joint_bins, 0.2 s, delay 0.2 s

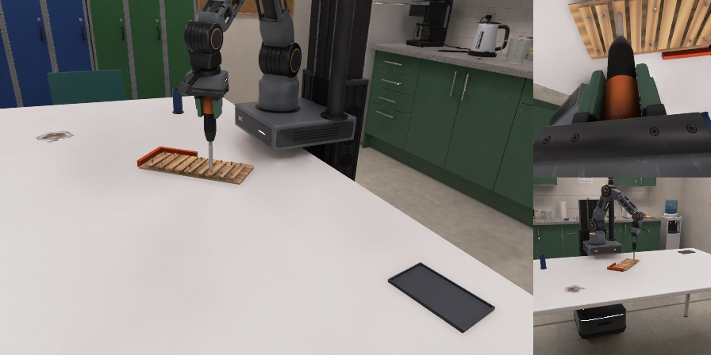R joints -35 20 110 -3 58 -14, 386 222 191, -9 -12 -99, 78 -63 0, 33. Torso joints 480. Base. Camera 726 1208 469, -42 -81 -41, -89 45 3

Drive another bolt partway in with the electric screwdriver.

128 129 128 128 127 128 0 128 128 128 128
